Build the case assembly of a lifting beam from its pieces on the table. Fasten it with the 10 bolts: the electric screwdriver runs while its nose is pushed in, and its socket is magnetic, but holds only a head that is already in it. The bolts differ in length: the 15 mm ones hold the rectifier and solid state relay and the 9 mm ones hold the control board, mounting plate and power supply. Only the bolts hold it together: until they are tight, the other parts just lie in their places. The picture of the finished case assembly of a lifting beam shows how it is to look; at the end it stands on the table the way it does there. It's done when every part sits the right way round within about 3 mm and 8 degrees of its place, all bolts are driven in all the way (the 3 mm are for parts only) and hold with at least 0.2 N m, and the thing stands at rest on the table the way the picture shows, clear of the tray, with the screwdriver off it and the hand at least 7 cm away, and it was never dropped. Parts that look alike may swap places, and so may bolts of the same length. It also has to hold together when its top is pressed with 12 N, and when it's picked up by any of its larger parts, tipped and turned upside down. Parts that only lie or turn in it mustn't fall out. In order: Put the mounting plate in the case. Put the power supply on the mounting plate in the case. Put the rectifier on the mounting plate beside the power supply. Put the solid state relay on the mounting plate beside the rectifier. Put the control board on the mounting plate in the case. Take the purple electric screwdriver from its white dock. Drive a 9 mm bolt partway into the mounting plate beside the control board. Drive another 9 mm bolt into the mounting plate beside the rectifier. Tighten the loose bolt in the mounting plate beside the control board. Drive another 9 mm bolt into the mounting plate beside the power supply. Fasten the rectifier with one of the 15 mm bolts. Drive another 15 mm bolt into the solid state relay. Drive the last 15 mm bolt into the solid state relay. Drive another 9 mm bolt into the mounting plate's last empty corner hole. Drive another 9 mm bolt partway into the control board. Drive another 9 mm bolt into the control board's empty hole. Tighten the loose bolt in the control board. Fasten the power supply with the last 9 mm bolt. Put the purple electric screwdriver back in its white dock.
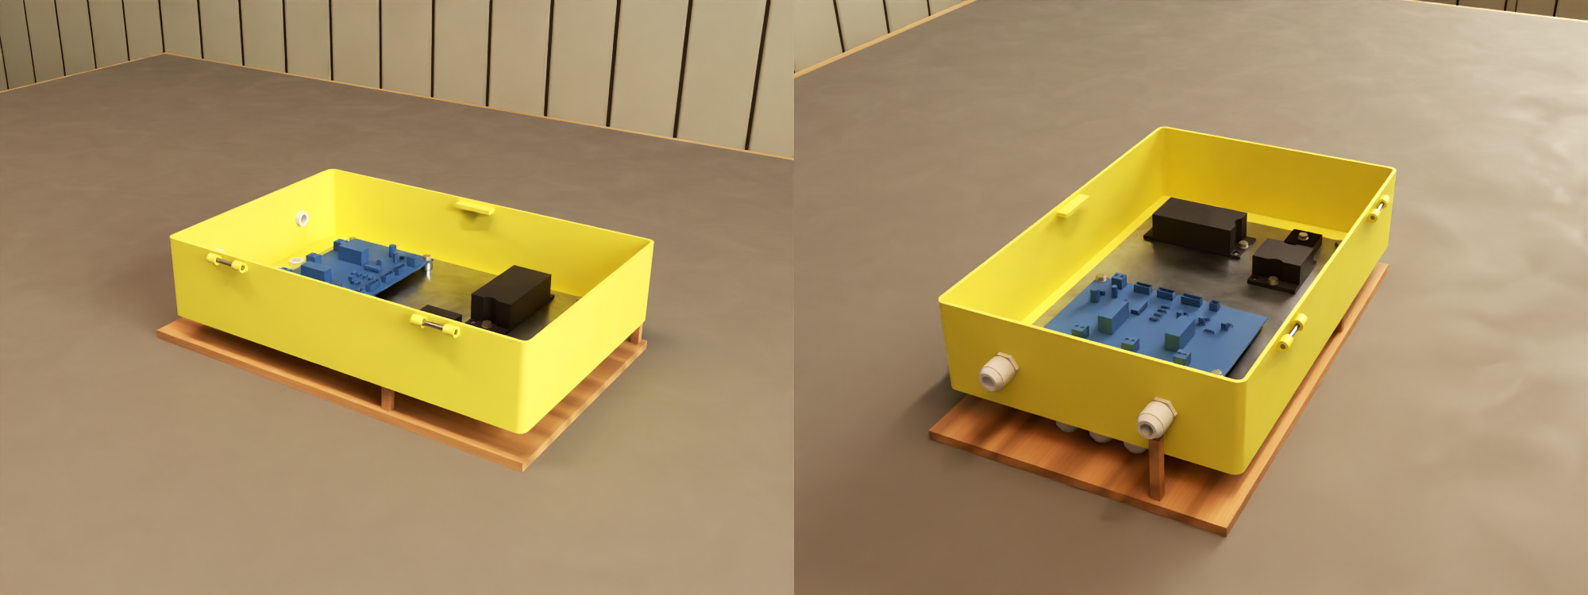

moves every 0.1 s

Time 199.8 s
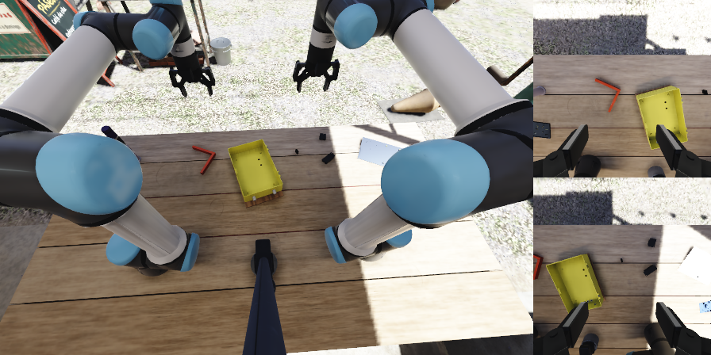C560 R540618408500600500600500506085 L435627413500600499600500506086

hold
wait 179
R504503500
R511507501
R522513502500501500500
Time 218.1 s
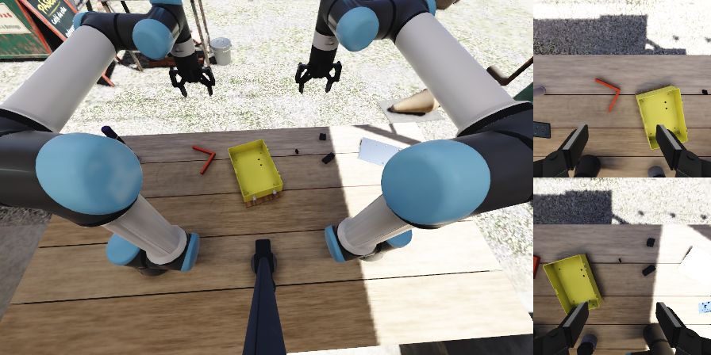C560 R543620408500600500600500506085 L435627413500600499600500506086

R533519502
R539524501501503500500
R543526501501504500500
R545527501502505500500
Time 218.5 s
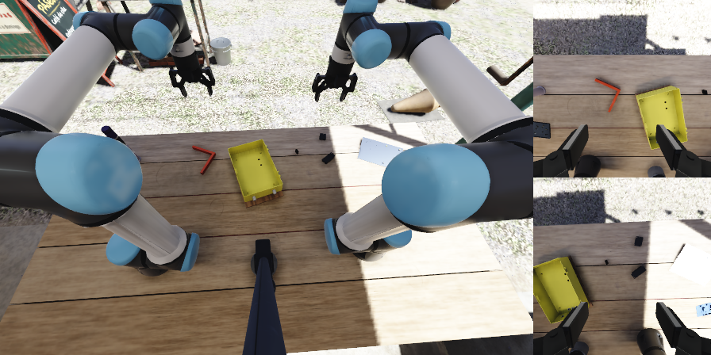C560 R561631409499600501600501502085 L435627413500600499600500506086

R545528502502506500500
R545527502502506500495
R545527502501505500500
R544527502501505499496
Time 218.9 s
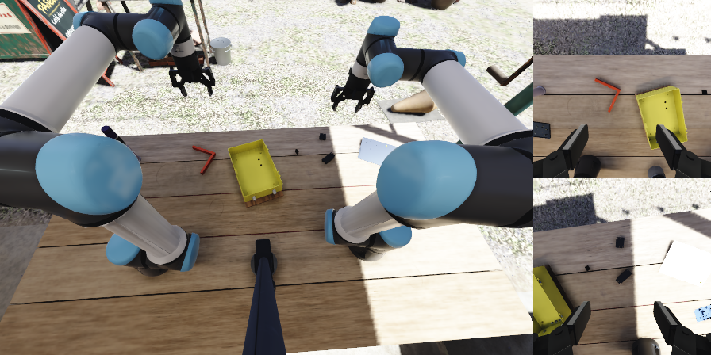C560 R581643410498600502600502493080 L435627413500600499600500506086

R546527502502506499500
R546527502502506499500
R545527503502506499500
R546528503502506499500
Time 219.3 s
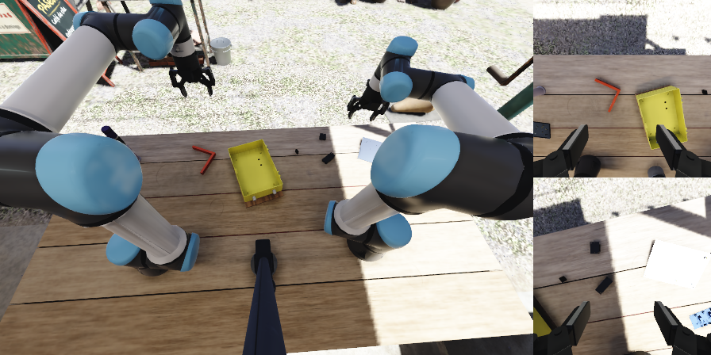C560 R601655411499600505599502484081 L435627413500600499600500506086

R545527503502505499500
R545527503501505499500
R545528503501506498500
R545527503502506498500
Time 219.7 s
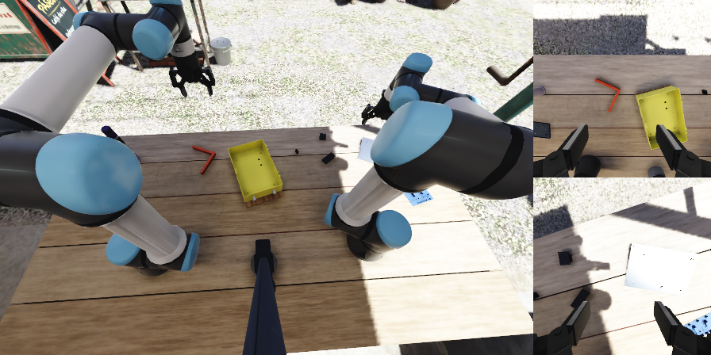C560 R620667412500600507597502476081 L435627413500600499600500506086

R546527503502506498500
R546527502501506498500
R545528502501505498500
R545528502502505498500
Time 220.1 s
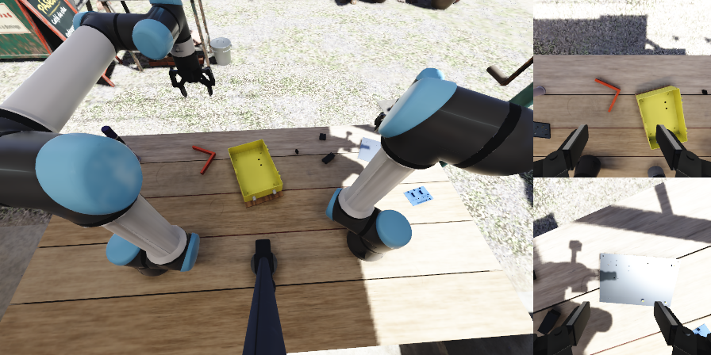C560 R640679413502600508595501469081 L435627413500600499600500506086

R545529502502505498500
R544530503501505499500
R542529503501504499500
R535527503
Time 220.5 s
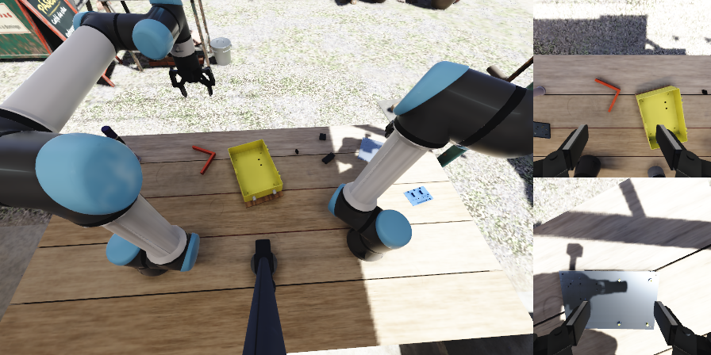C560 R659692414503600509593501463081 L435627413500600499600500506086

R525524503
R515521503
R507518503
R501513502
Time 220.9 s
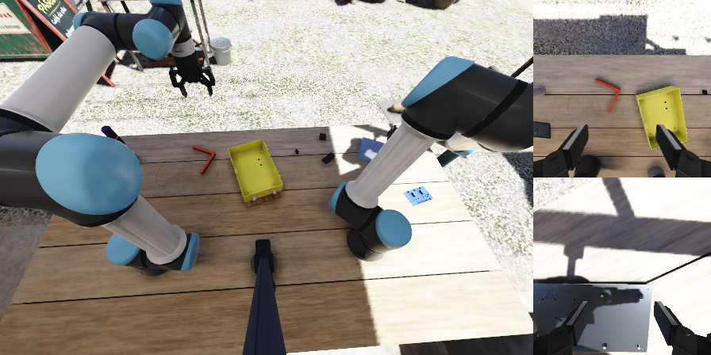C560 R665701415503600509593500463081 L435627413500600499600500506086

R500506501500500499500
R500501500
hold
hold
hold
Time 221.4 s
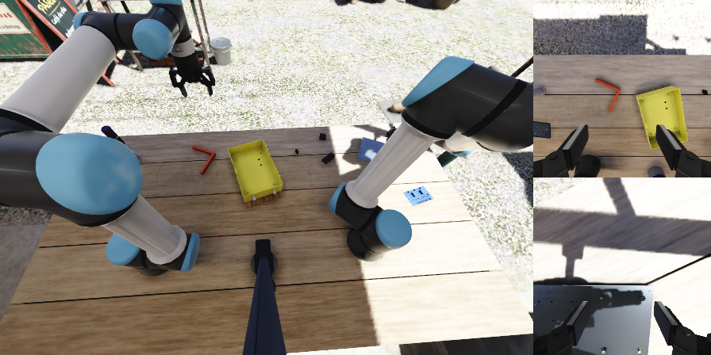C560 R664701415504599509593500463081 L435627413500600499600500506086

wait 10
R500501500
R501504501
R501507502
R501509502
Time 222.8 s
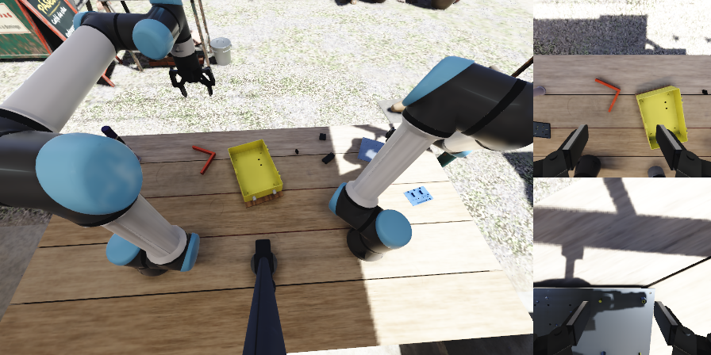C560 R665703415504599509593500463081 L435627413500600499600500506086

R501509501
R501508501500501501500
R501507501
R500506501500500500500
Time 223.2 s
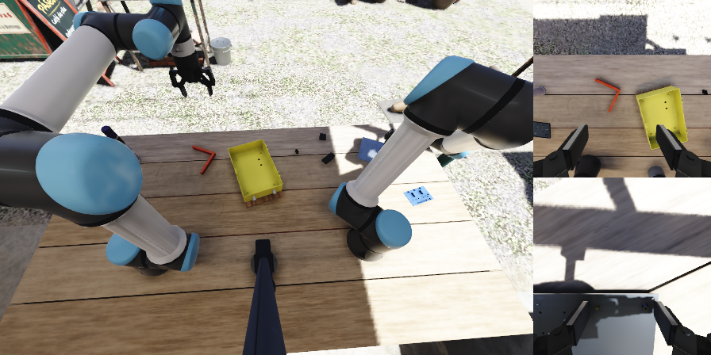C560 R665707416503600509592501462081 L435627413500600499600500506086

R500505501
R500503501
hold
hold
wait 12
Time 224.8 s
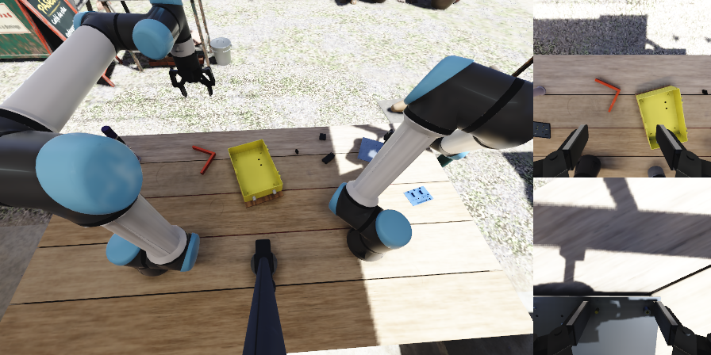C560 R665708416504600509593500462081 L435627413500600499600500506086

R500500500500500500460
R500500500500500500460
R500500500500500500460
R500501500500500500490
R500501500500500500490
R500501500500500500490
R500500499
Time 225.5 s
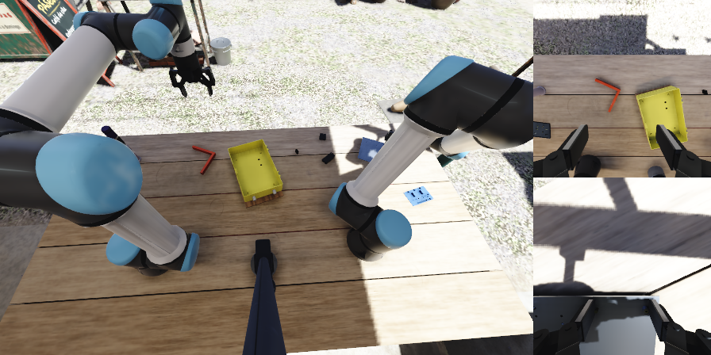C560 R665708416504600509593500462070 L435627413500600499600500506086

R501497497502502499500
R502493492504505497500
R503489484506509496500
R503487477506513495500
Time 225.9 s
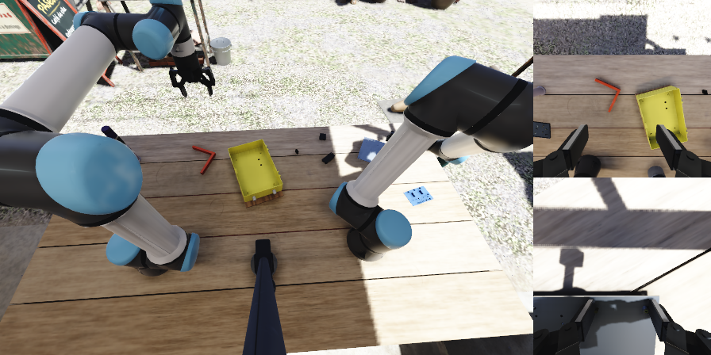C560 R666706412509599514589499455070 L435627413500600499600500506086

R501485472504515494500
R499484471503516493500
R497484470502516492500
R495485471501516491500
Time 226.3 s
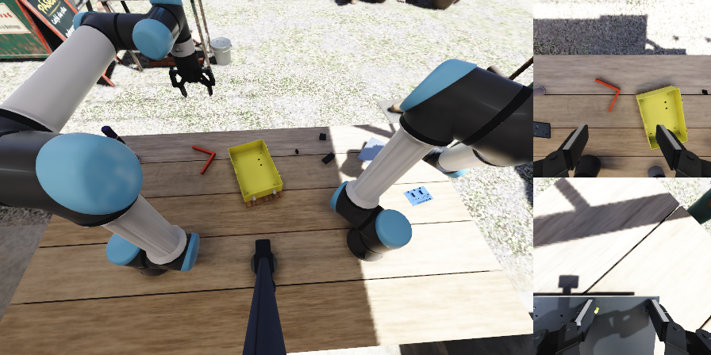C560 R666699400522596517575494434070 L435627413500600499600500506086

R493484472500516490500
R490484473499516490500
R487483475497515491500
R485483477496515491500
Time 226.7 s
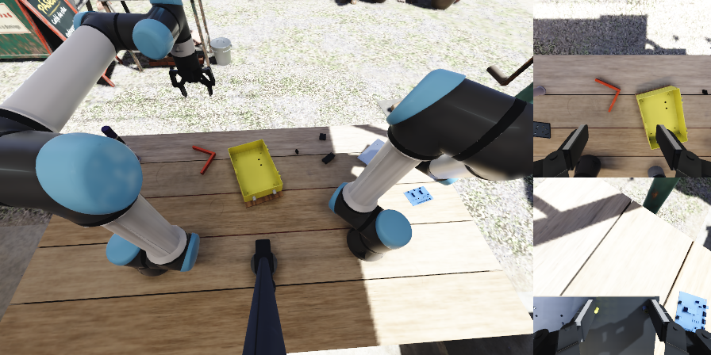C560 R662693388539591510555485418070 L435627413500600499600500506086

R483483480495515490500
R481483482494515490500
R480482485493515491500
R480483487492515492500
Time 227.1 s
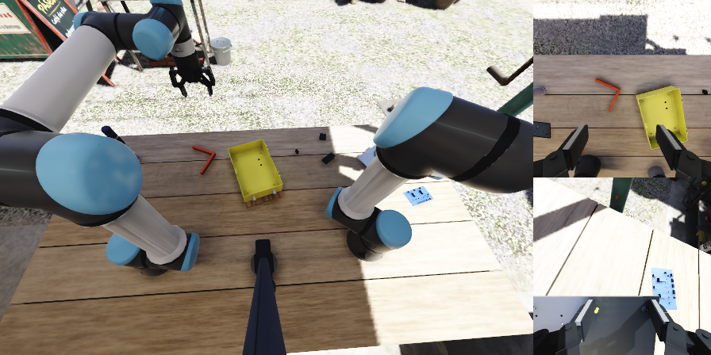C560 R654686380553585494531473409070 L435627413500600499600500506086

R479483489492515493500
R478484490492515494500
R476485492493516494500
R476487493493516494500
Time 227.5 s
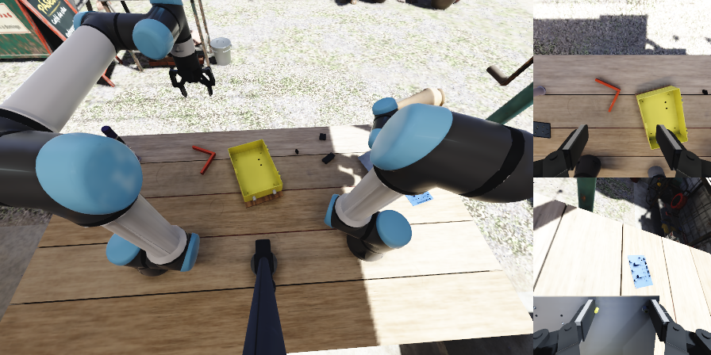C560 R644679375558576472505462408070 L435627413500600499600500506086

R475488493494516495500
R474489494494517495500
R474488498493516494500
R475486504491514493500
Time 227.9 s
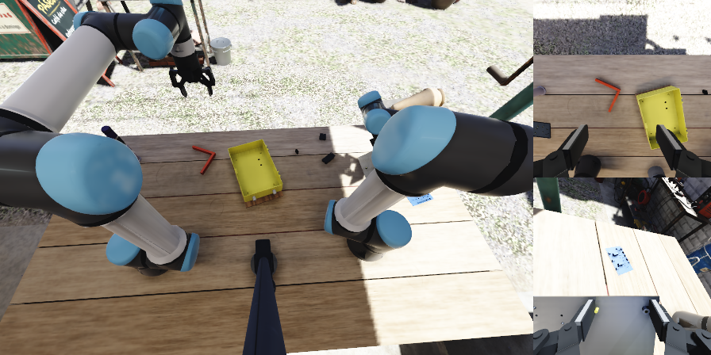C560 R633674372557567452478456413070 L435627413500600499600500506086

R476484511488510492500
R477484516487506490500
R480486518487503490500
R484487517488501492500
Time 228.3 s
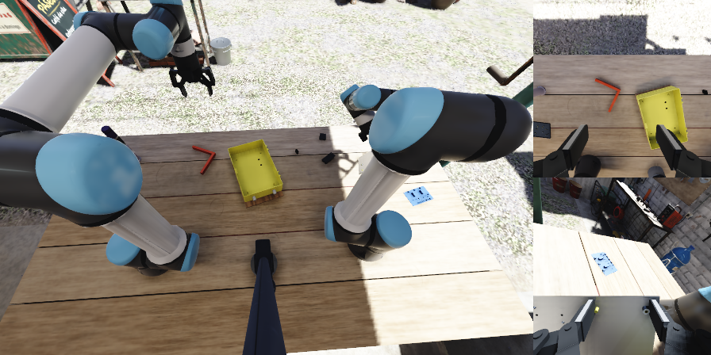C560 R624668378560549437462448424070 L435627413500600499600500506086

R491487511492501495500
R496487506496501498500
R498491503
R499497501 L500500500
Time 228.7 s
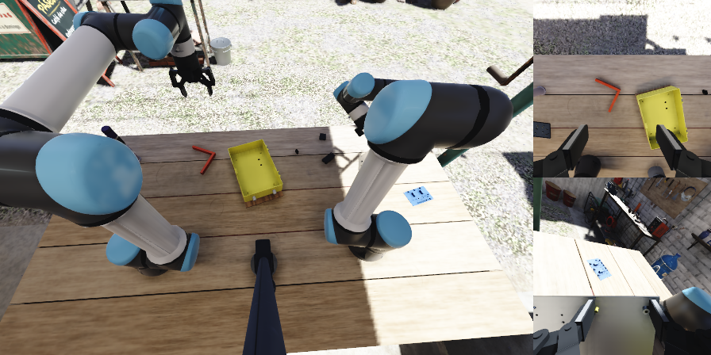C560 R621663381562541433459444428070 L435627413500600499600500506086

hold
hold
hold
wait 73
R500497500
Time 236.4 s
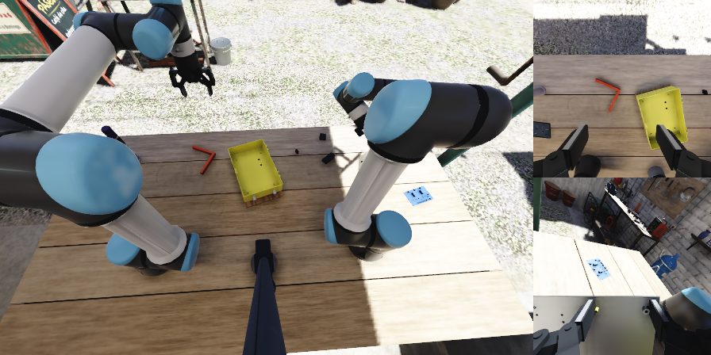C560 R621663381562541433459443428070 L435627413500600499600500506086

R500491500
R498485500
R491482500
R483481499500499500500
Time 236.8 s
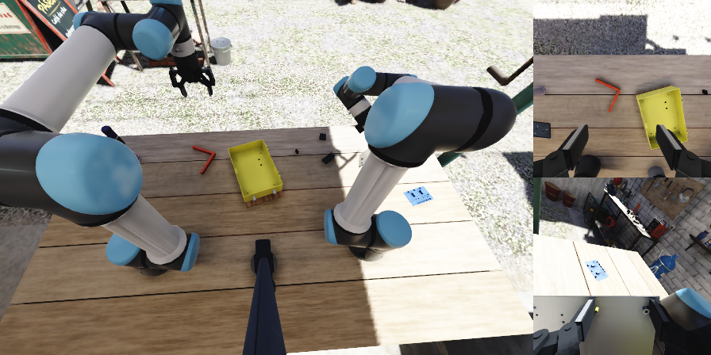C560 R618657381562541433460444428070 L435627413500600499600500506086

R473479499500496500500
R465478500501495500500
R461478499501493500500
R460479499501490500500
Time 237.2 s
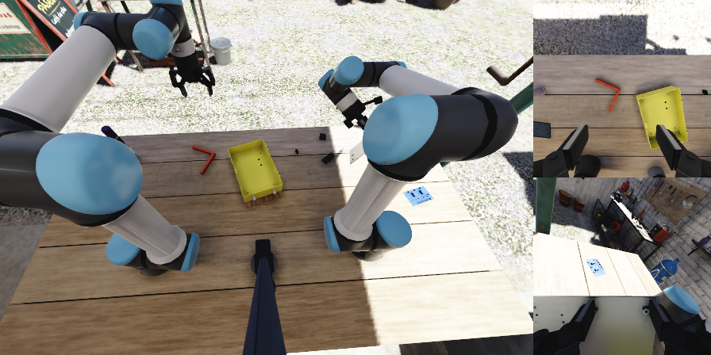C560 R603648380568542440467444424070 L435627413500600499600500506086

R459482499501489500500
R457484498501489500500
R457487498502489501500
R457490499502488501500
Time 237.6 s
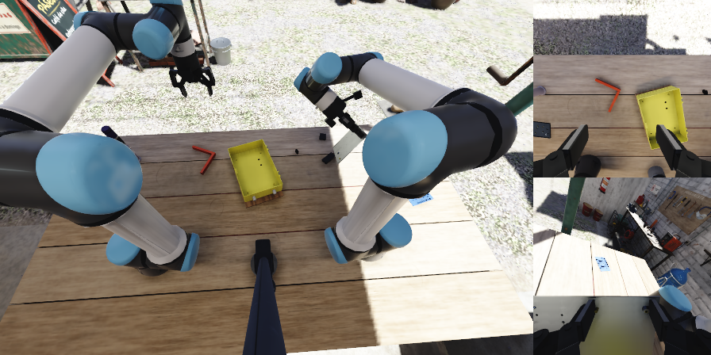C560 R585642380577544454482446418070 L435627413500600499600500506086

R457492499502489500500
R456495499502489500500
R455497500502489500500
R455498500503489501500
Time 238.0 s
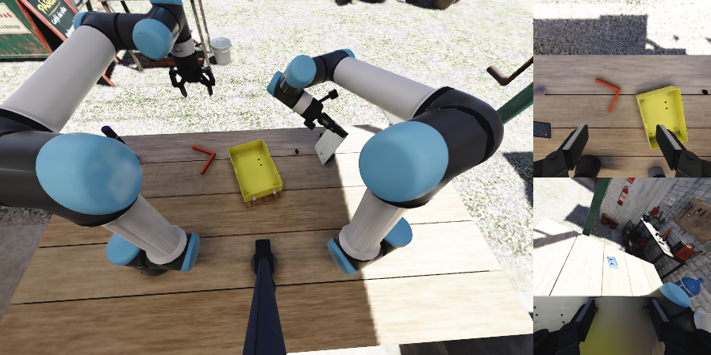C560 R565640379584545470497448414070 L435627413500600499600500506086

R455499500503489501500
R455500499503489501500
R455501499503489500500
R454501498504489501500
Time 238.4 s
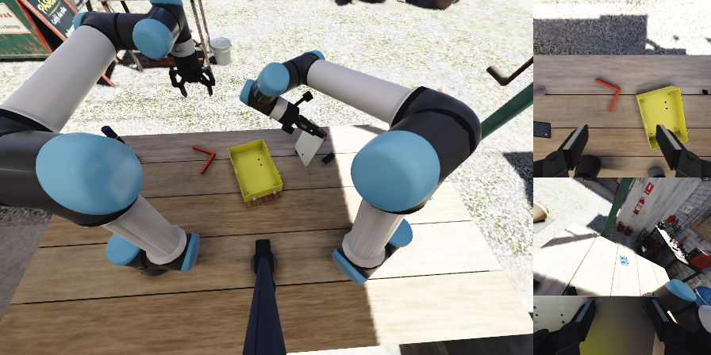C560 R545640379587547487512452413070 L435627413500600499600500506086

R454502499504489501500
R455502500504490501500
R455504500504490501500
R455505500504490502500
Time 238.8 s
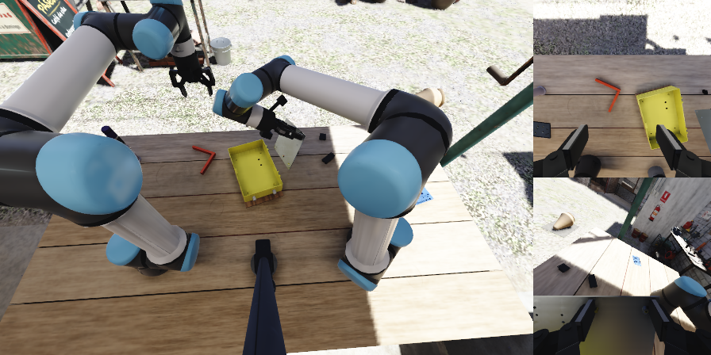C560 R525641378587548503527457414070 L435627413500600499600500506086

R455506500505490502500
R455508499505490502500
R456510499505490502500
R456512499505491503500
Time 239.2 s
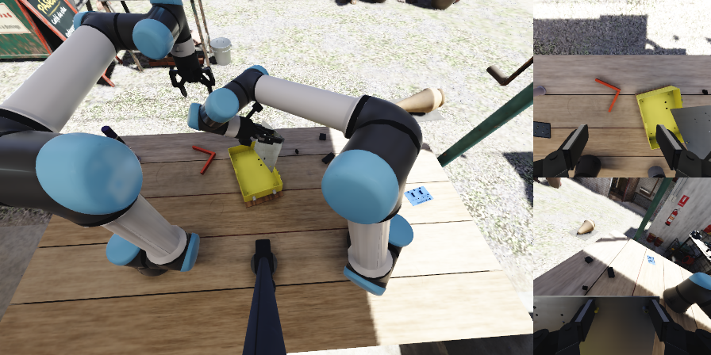C560 R506645377584550519540464416070 L435627413500600499600500506086

R457514500504492503500
R458517500503494502500
R463520500502497501500
R470522500
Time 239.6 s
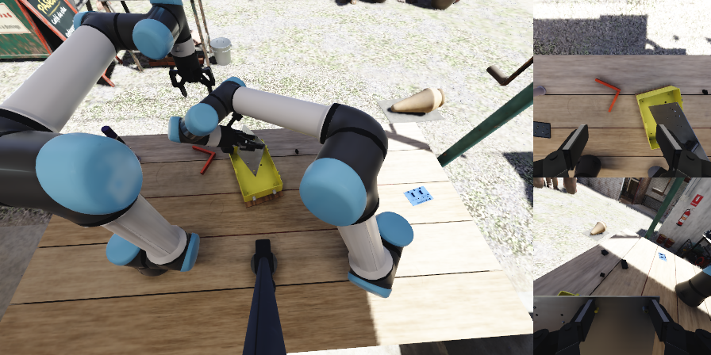C560 R489652377582551527547468418070 L435627413500600499600500506086

R481522501501499501500
R491521501
R497519501
R499515500
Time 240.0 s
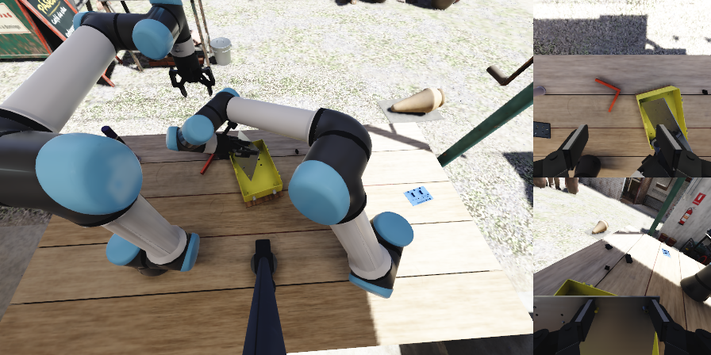C560 R485661377581551527548468418070 L435627413500600499600500506086

R500508501
R500502500
hold
R499499500
hold
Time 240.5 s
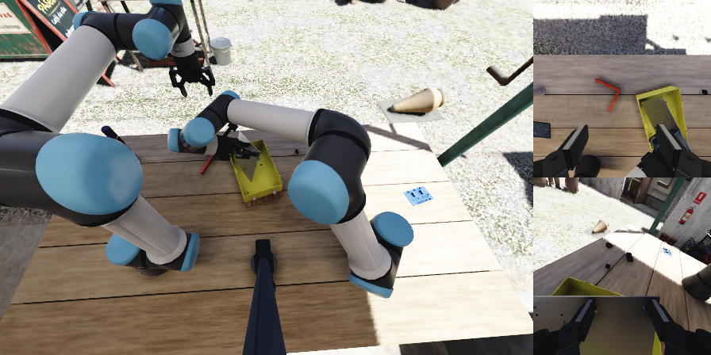C560 R485663377581551527548468418070 L435627413500600499600500506086

hold
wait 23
R499501500500501502500
R499503501499501502500
R500505501
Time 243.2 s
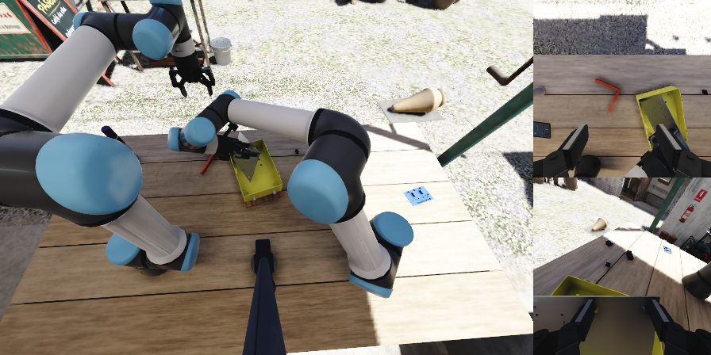C560 R485664377581553526548468418070 L435627413500600499600500506086

R501506500500501502500
R502505498501502504500
R504505496501503506500
R507508492502505508500
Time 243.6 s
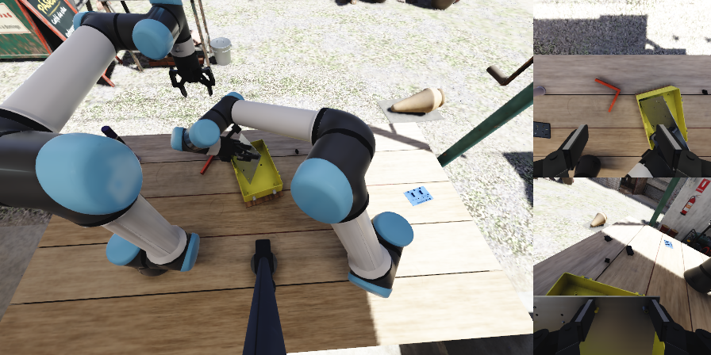C560 R486667376579557523546471416070 L435627413500600499600500506086

R508511489503508511500
R507513486504508513500
R507515484505509513500
R506516484506509514500
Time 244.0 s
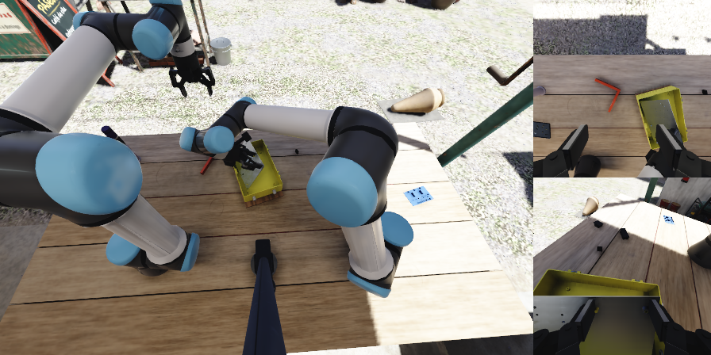C560 R490674370570569518538484409070 L435627413500600499600500506086

R507516487505507514500
R508514493502505515500
R510513498498504516500
R512512501497502517500
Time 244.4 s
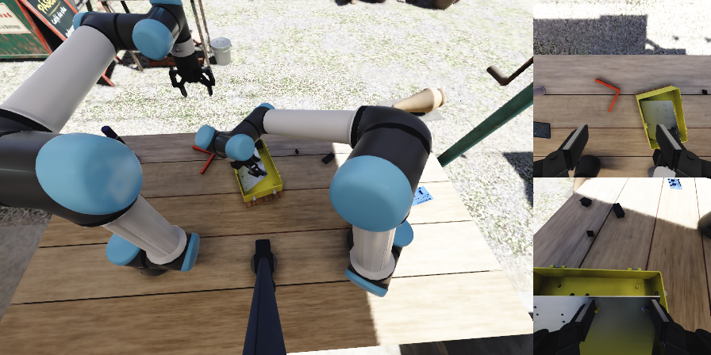C560 R494681367555582513534492406070 L435627413500600499600500506086

R512512502497501517500
R512513502497501517500
R511514502498501516500
R510516501498501516500
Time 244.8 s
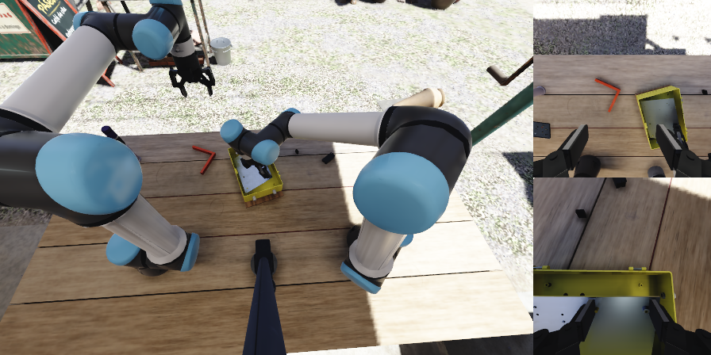C560 R499688368534594508534495406070 L435627413500600499600500506086

R509518501498501517500
R509518501497501517500
R507518502497501516500
R505516502497500514500
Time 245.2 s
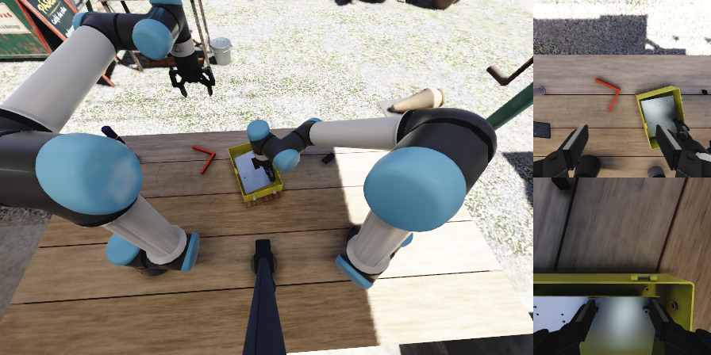C560 R502696369510599503535499406070 L435627413500600499600500506086

R503512501497500512500
R502508500497501509500
R501505500499501505500
R501502501500500502500
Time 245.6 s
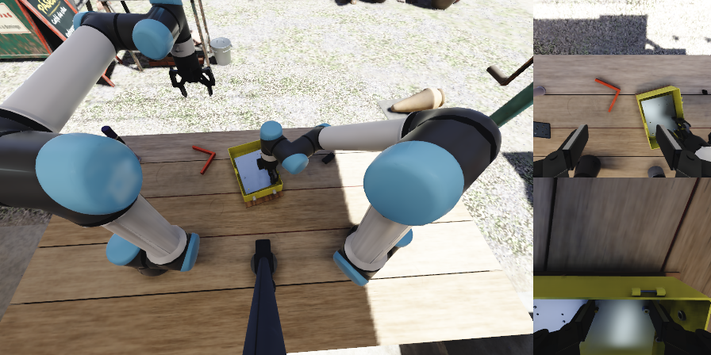C560 R503700369500600500534500406070 L435627413500600499600500506086

R500499501500500501500
R500499500
hold
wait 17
R500500500500500501500
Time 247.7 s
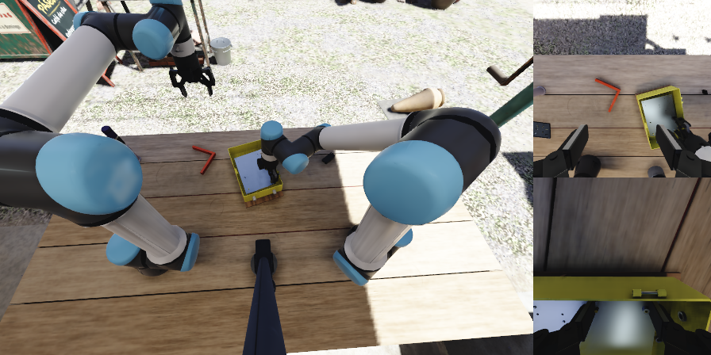C560 R503700369499600500535500406070 L435627413500600499600500506086

R500501500499500502500
R501502501499500503500
R501502501499500503500
R501502501499500503500
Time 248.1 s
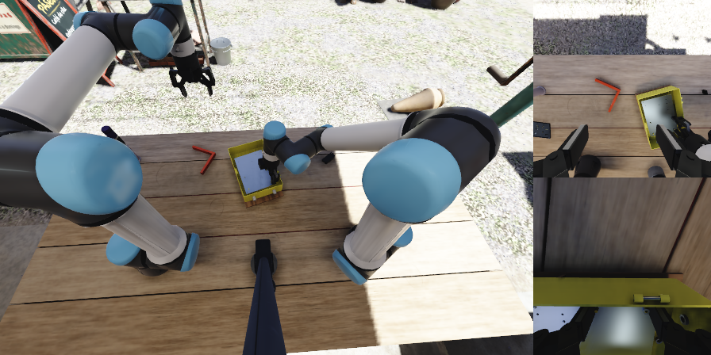C560 R503701369496600498535500406070 L435627413500600499600500506086

R500502501
R499501500500501502500
R499500499
hold
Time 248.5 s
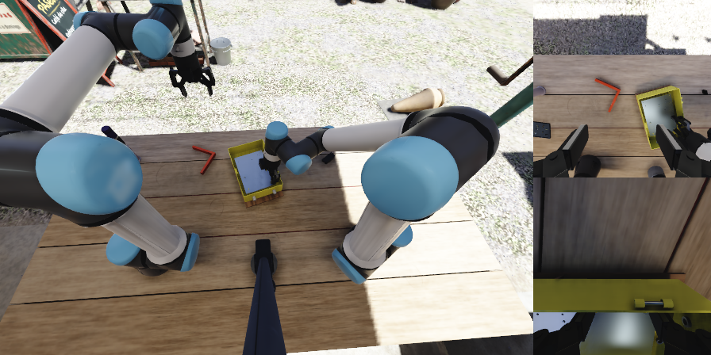C560 R503702369493600498534500406070 L435627413500600499600500506086

hold
R501499499
R502499500
hold
R501499501
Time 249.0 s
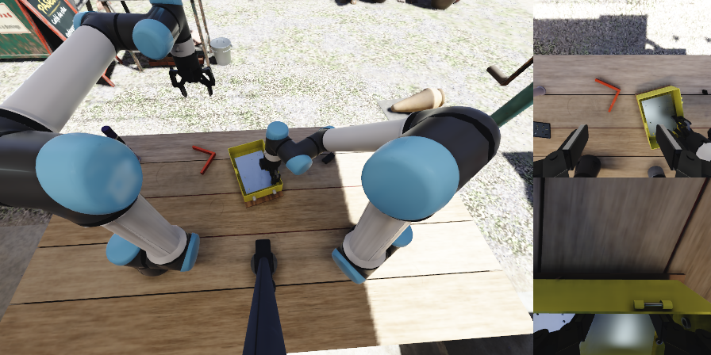C560 R504702369493600497535500406070 L435627413500600499600500506086

hold
R500499502
hold
R499499501
R499499500
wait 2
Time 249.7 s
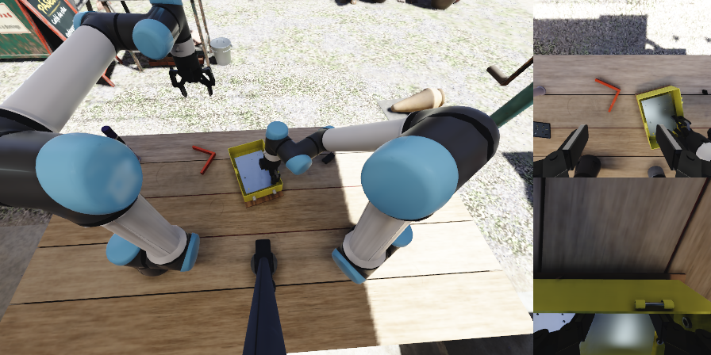C560 R503702369493600498534500406070 L435627413500600499600500506086

R500499500
R501500500500500501500
R501501500499500502500
R500501500
R500500500500500501500
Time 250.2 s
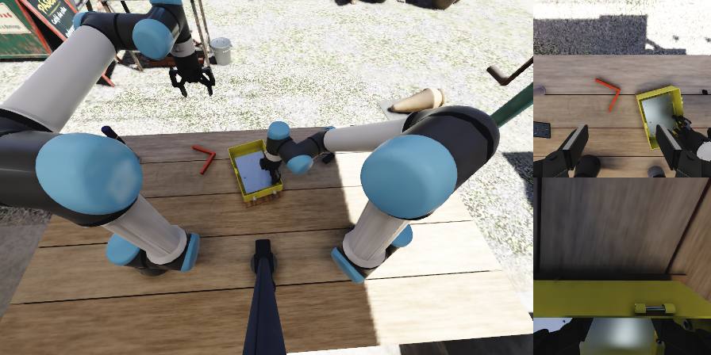C560 R504703369491600497535500406070 L435627413500600499600500506086

hold
hold
hold
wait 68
R500501500500500499514
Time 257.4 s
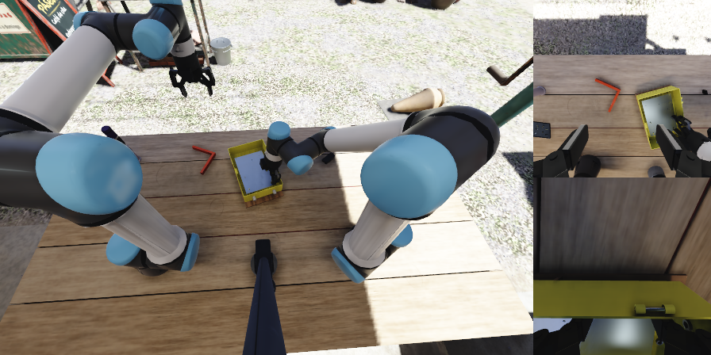C560 R504703369491600497535500406070 L435627413500600499600500506086

R500501500500500499510
hold
hold
hold
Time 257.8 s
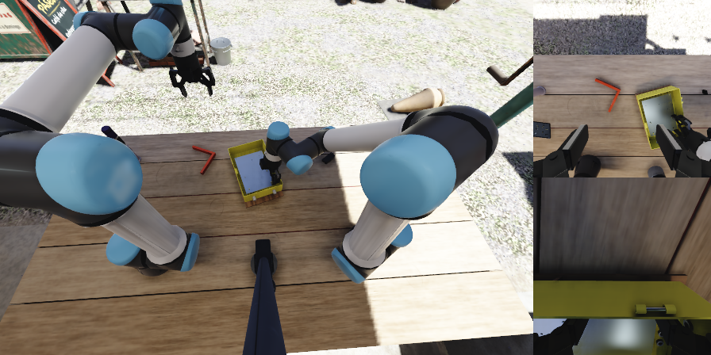C560 R504703369492600497535500406080 L435627413500600499600500506086

hold
R500498500
R500490500
R501481500
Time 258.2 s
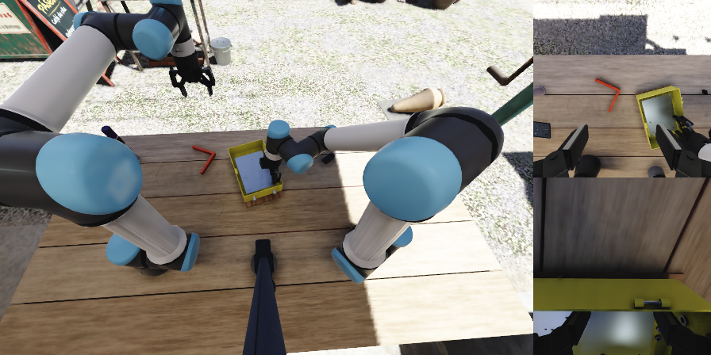C560 R504700369492600497535500406080 L435627413500600499600500506086

R502475501
R505473502500500500496
R513474505500499500500
R524476509500497499488
